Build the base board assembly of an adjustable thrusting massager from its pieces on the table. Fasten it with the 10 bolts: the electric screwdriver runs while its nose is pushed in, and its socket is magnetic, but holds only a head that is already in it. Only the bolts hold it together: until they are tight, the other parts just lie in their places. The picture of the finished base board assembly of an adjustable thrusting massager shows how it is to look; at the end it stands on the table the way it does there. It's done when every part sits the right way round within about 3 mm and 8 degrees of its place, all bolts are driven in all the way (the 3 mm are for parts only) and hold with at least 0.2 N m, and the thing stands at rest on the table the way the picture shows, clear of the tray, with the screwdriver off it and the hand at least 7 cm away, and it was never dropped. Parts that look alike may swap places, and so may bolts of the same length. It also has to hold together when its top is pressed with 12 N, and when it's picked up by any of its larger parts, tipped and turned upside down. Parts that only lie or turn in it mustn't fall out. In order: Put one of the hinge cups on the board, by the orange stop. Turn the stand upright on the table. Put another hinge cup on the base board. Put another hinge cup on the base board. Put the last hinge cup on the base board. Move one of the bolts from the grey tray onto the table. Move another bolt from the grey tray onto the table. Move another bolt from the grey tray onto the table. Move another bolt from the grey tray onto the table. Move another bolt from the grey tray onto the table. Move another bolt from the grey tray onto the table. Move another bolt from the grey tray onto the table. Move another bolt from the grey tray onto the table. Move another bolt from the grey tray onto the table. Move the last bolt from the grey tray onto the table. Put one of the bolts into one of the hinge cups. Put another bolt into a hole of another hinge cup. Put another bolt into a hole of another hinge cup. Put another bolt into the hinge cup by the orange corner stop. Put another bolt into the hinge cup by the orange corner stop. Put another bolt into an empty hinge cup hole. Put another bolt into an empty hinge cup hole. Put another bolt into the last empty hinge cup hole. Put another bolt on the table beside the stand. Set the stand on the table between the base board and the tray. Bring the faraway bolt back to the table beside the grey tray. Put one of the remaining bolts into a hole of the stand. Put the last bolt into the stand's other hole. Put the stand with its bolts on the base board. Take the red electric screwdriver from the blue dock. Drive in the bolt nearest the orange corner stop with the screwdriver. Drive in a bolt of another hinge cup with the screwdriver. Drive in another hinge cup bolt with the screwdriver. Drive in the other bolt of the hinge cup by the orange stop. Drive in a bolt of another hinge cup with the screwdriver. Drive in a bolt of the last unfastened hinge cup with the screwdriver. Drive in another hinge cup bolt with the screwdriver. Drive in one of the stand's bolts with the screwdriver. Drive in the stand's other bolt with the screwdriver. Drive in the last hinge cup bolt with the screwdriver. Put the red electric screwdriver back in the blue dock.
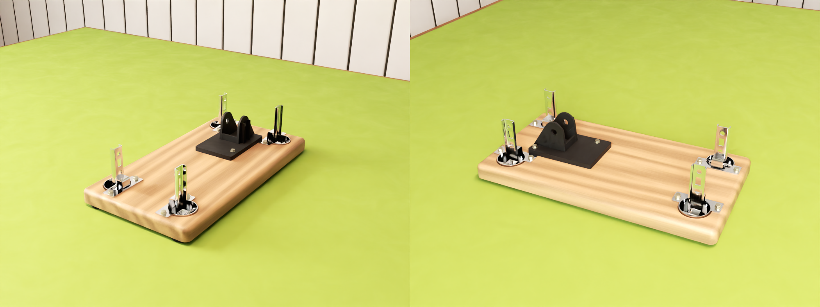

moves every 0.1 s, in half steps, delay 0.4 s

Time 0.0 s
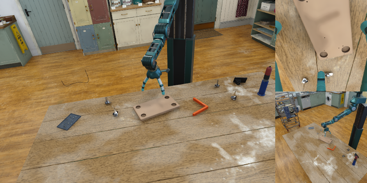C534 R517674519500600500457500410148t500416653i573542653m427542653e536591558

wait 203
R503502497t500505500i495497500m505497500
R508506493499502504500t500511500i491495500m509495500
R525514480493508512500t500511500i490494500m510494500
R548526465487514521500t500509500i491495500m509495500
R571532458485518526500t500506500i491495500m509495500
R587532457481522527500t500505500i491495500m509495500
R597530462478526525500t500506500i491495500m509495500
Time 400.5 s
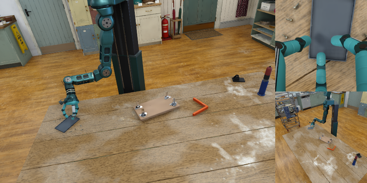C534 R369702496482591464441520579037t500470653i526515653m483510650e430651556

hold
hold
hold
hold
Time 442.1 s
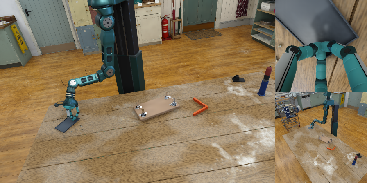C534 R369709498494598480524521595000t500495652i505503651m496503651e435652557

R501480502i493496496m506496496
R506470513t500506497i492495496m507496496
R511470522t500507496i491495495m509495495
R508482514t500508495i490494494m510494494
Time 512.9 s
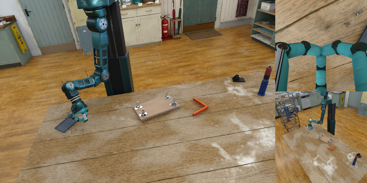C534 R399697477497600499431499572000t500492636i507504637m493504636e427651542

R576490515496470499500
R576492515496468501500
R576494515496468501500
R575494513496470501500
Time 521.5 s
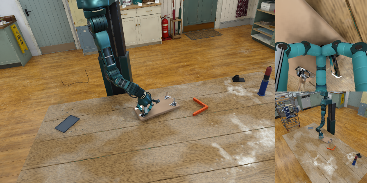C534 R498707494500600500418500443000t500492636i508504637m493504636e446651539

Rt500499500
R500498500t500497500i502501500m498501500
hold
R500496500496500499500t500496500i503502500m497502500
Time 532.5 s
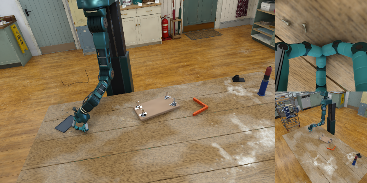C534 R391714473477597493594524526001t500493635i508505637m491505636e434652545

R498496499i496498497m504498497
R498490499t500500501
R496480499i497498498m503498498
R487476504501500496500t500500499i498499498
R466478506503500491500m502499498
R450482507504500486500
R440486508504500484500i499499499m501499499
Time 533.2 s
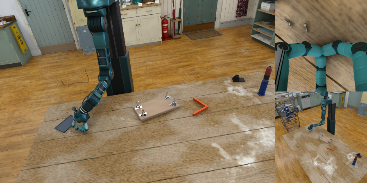C534 R390713472477597493593524526001t500493635i508505636m492505636e434652545

R436490509504500484500
R432490510505502482500
R428488511506502479500
R422490511506500479500
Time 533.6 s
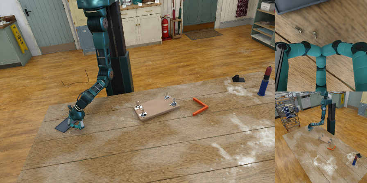C534 R384709474483598495595517527001t500492635i508504636m492505636e433652543

R418492512506500479500
R418492512506502479500
R420494512506502479500
R422496511506502479500m501499500
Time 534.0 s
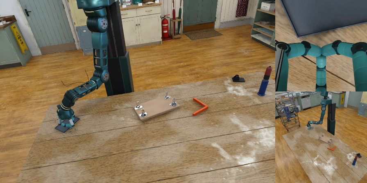C534 R370707476498600499596503526001t500492635i508504636m492505636e425650536

R430500509505502482500i500499500m501499500
R450506507502500487500i500499500m501499500
R472512504502500493500t500501499i500499499m501499499
R490510503i499499499m501499499
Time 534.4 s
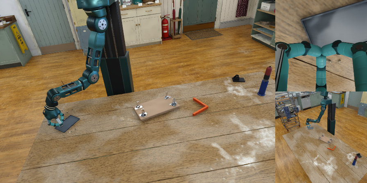C534 R352705479514599504596485525001t500492635i508504636m492505636e409644527

R500506500t500501500i499498499m501499499
R502504501m501499499
Ri499498499m501499499
Rm501499499
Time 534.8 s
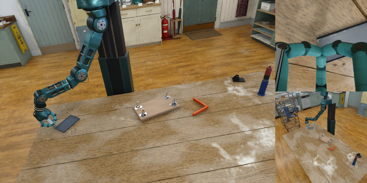C534 R341707480525597506593474524001t500492635i508505636m492505637e395634521

Rm501499499
Rm501499499
Rm501499499
Rm501498499
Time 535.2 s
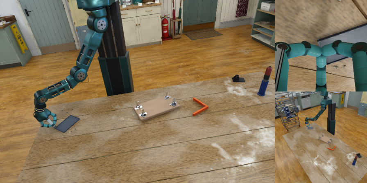C534 R341707481525597507594474524001t500492635i508505636m492505636e395634521

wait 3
Ri499499499m501498499
Rm501498499
Rm501498499
Rm501498499
Rm501498499
Rm501498499
Rm501498499
Rm501498499
Rm501498499
Rt500501499m501498499
Ri499499500m501498499
Rm501498499
Rm501498499
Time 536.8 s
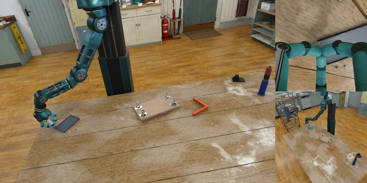C534 R341707481525597507594475524001t500492635i508505636m492505636e395634521

Ri499499499m501498499
Ri499499499m501498499
Ri499499499m501498499
Ri499499499m501498499
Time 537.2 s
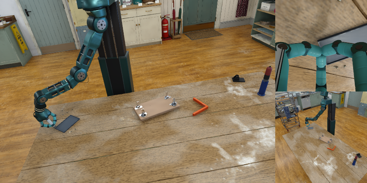C534 R341707481525597506594475524001t500493635i508505637m492505636e395634521

Ri499499499m501498499
Ri499499499m501498499
Ri499499499m501498499
R502502499t500502500i496498497m504498497
R507508502
R511512503t500502499
R512510505
R512510505
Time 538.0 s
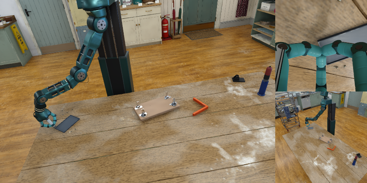C534 R341707481525597506594475524001t500493635i508505637m492505636e395634521

R514512504
R509512503
R505508503
R501506502
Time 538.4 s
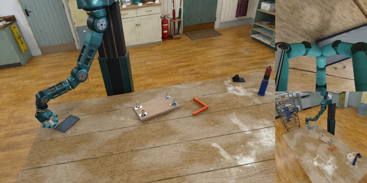C534 R343709481525597506594475524001t500493636i508504637m492505636e396636522

R500506500
R498504501
R498502499
R496500499
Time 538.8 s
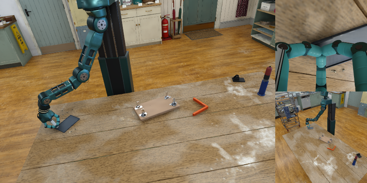C534 R345711482525597506594475524001t500493635i508504637m492505636e398637523

R496498499
R496498499
R495496497
R495496497
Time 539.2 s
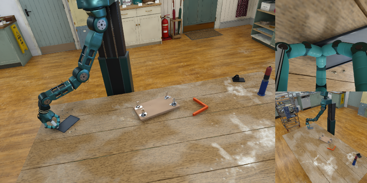C534 R345712482525597507594474524000t500493635i508505637m492505637e398637523

R496496499499500502500
R496498499498500507500
R496498499497500511500
R496498499496500516500
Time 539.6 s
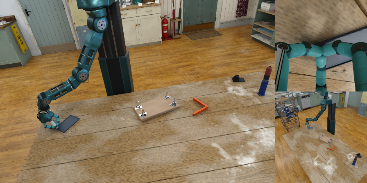C534 R344712482525597507594474524000t500493635i508505637m492505637e397636522

R498500499496500520500
R498500499494500523500
R498500501494500523500
R500500500493500525500i496498497
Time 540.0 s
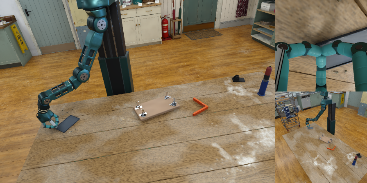C534 R343711481520598505595479524001t500493636i508504636m492505636e399638523

R502502499492500528500
R502502501492500530500
R502502501493500531500
R500504500493500531500
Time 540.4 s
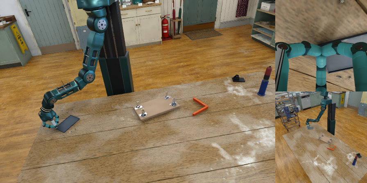C534 R342711481504600501597496525001t500492636i508504636m492505636e406643527

R500504500493500531500
R500504500493500525500
hold
R500504500501500498500
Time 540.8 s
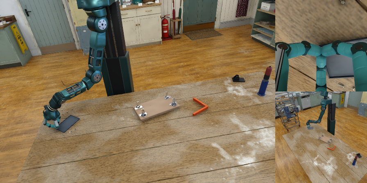C534 R342711481482598496595518524001t500492637i507504636m492505636e416648533

R498504501506500484500
R498504501506500473500
R498502501508500470500
R500504500508500470500
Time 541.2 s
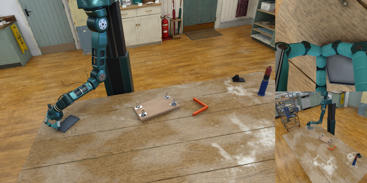C534 R341711481465593491590536523001t500492636i507504635m492505636e421650537

R498504501508500470500
R498502501508500470500
R500502500508500472500
R499502498506500479500
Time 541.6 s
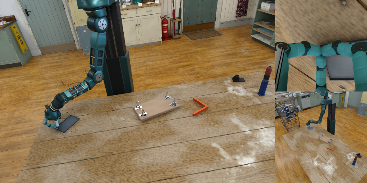C534 R341711481481598495595520525001t500492636i507504636m492505636e416648534

R500498500503500489500
R502494501
R502490499
R499488498
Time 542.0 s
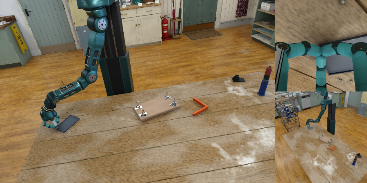C534 R342711481502600501597498525001t500492636i507504636m492505636e407643528

R497490497
R495492491
R493494483
R495496483
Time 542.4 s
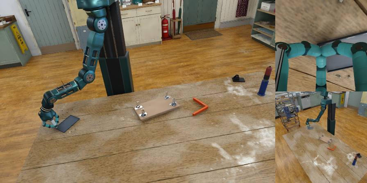C534 R342710481507600502597493525000t500492636i507504636m492505636e405642527

hold
hold
hold
hold
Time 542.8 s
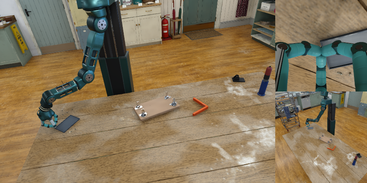C534 R341708479507600502597493525000t500492636i507504636m492505636e404641526

hold
hold
hold
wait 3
R500498500i497498498
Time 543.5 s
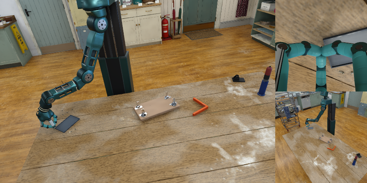C534 R341708478507600502597493525000t500492636i507504636m492505636e403641525

R500492500t500502499m503498498
R512490498500496500500
R528488496498490501500i498499499
R548488494498484499500t500501499m502499499
R565486495499480498500
R575484492499476498500
R577482491497474497500
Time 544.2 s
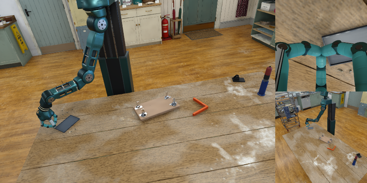C534 R343707478507600502596493527000t500492636i507504636m492505636e404641525

R577484491497474497500
R577484491497474497500
R577486491497474497500
R577486491497474497500
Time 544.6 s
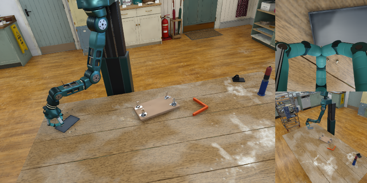C534 R357703476507600501590493542001t500492636i507504636m492505636e413646530

R577486493497474497500
R577486493497474497500
R579486493497474497500
R578486495497474497500
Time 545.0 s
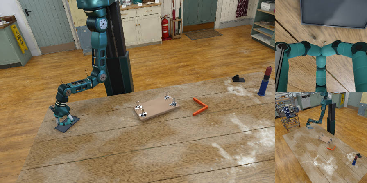C534 R374700474508600501580493560001t500492636i507504636m492505636e422650536

R579488497497474497500
R579488499495474497500
R580488503495472497500
R579490505497472497500
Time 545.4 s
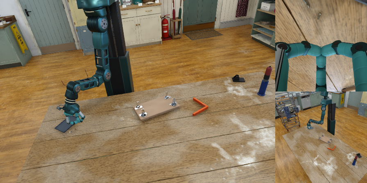C534 R391696473509600500566494574000t500492636i507504636m492505636e429651541

R579492505497474497500
R580492507497474497500
R580492509495472497500
R578492510495472497500
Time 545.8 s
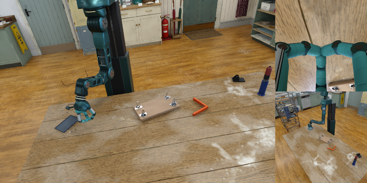C534 R409694473510599499550496587000t500492636i507504636m492505636e434652548

R579492512497472497500
R578492516495472497500
R577494519495472497500
R575496521495472497500
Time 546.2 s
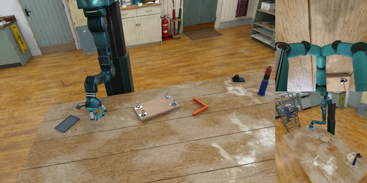C534 R426692475511599499531498595000t500492636i507504636m492505636e436653554

R575496521495472497500
R576496523495472497500
R577494525495472497500
R577496527496472499500
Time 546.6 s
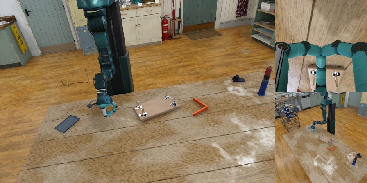C534 R443690478513599498510501600000t500492636i507504636m492505636e436652560

R574500532498472499500
R573500532497472497500
R573500534495472497500
R571500535495472497500
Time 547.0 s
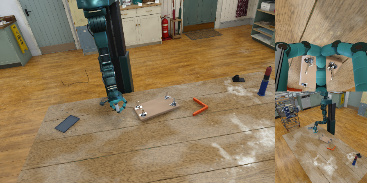C534 R460689483514599497488505599000t500492636i507504636m492505636e434652564

R570500537495472497500
R569500540495474497500
R567502542495474497500
R566504545495472497500
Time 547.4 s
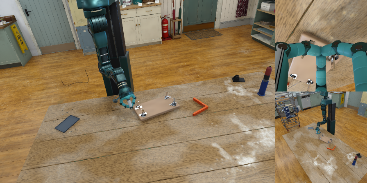C534 R477689491515599496467508594000t500492636i507504636m492505636e430652564

R566506545496472499500
R567506542496474499500
R567504542498474499500
R566504545498474499500
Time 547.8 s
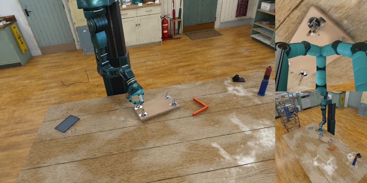C534 R492690500516599495449513585000t500492636i507504636m492505636e428652562

R566504547495474497500
R565504547495474497500
R563504550496474499500
R561506550496474499500
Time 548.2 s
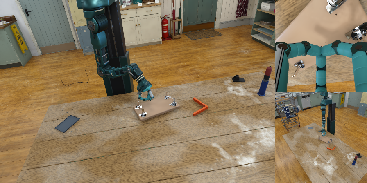C534 R506691509517598495433515573000t500492636i507504636m492505636e429652558

R560506547495474497500
R557506543496476499500
R547504538496480499500
R534502529498486499500
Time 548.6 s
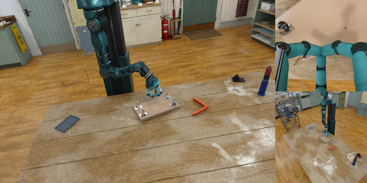C534 R520692520518598494420518557000t500492636i507504636m492505636e434652554

R520510519499492498500
R511522509500496500500
R503534503
R501544502
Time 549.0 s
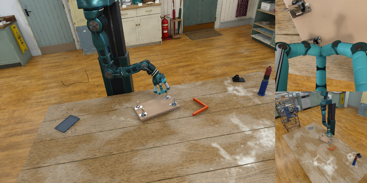C534 R532693529519598494412520543000t500492636i507504636m492505636e441652552

R501540502
R500524500
R500510500
hold
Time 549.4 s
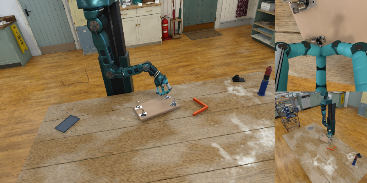C534 R534699531519598494411520540000t500492636i507504636m492505636e442652552

hold
hold
hold
hold
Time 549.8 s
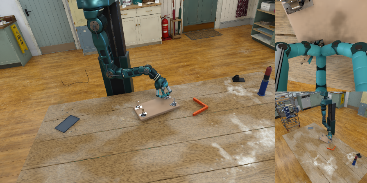C534 R534703531520598494411520540000t500492636i507504636m492505636e442652552

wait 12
R499502498
R499504496
R498504494
R500506494
hold
R500504500
R501504502
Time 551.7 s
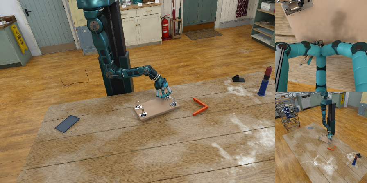C534 R534704531520598494411520540000t500492636i507504636m492505636e442652552

R501504502
R501502502
hold
R500502500
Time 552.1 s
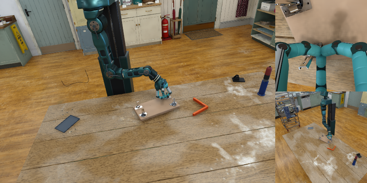C534 R534705530520598494411520540000t500492636i507504636m492505636e442652552

R500502500
R500502500
R500502500
hold
